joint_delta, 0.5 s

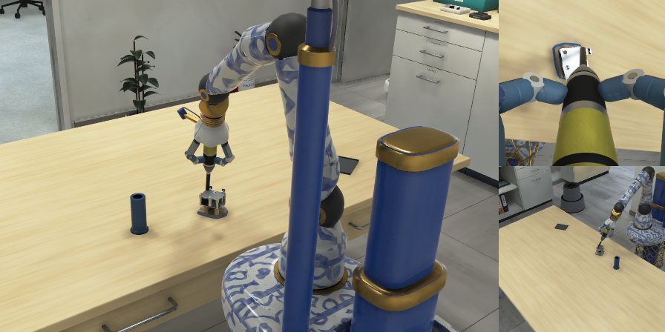R joints -41 8 -41 124 -13 30 110, 495 -35 179, 36 -20 -91, -17 -97 15, 29, tips 0 -22 132, 23 11 131, -17 11 132. Torso joints 456. Base. Camera -744 821 884, 70 -56 -43, -61 -79 3

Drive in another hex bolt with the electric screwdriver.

R499500499499498503502485t500515491i479490486m520490485 B500500500
